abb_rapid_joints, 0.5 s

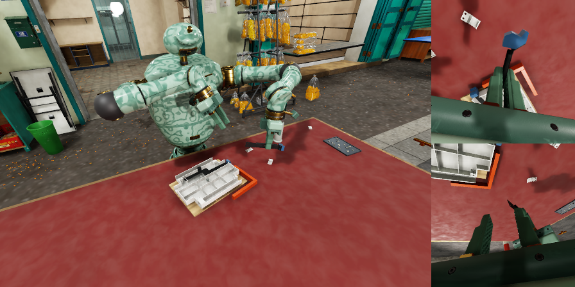R joints 116 21 -80 120 106 -92 87, 461 42 239, 37 40 -84, -68 73 5, 34. L joints 116 44 -98 100 129 -97 -34, 555 192 142, 5 -13 -99, 89 -45 10, 4. Torso joints 197. Base. Camera 1075 -251 598, -77 32 -55, 41 91 -5
T_ROB_R: MoveAbsJ [115.7,21.1,-80.4,120.0,105.9,-91.5,87.2], vmax, fine, tool0;
T_ROB_R: g_MoveTo 33.6;
T_ROB_L: MoveAbsJ [115.8,44.1,-98.2,99.6,128.6,-96.5,-33.5], vmax, fine, tool0;
T_ROB_L: g_MoveTo 4.2;
Set_torso [196.6];
Set_base [0.0,0.0,0.0];

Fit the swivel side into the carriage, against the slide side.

T_ROB_R: MoveAbsJ [109.6,21.6,-80.8,121.9,88.1,-84.8,106.4], vmax, fine, tool0;
T_ROB_L: MoveAbsJ [113.9,50.1,-94.4,104.0,125.9,-75.4,-8.1], vmax, fine, tool0;
T_ROB_L: g_MoveTo 0.0;
Set_base [0.1,0.0,0.0];
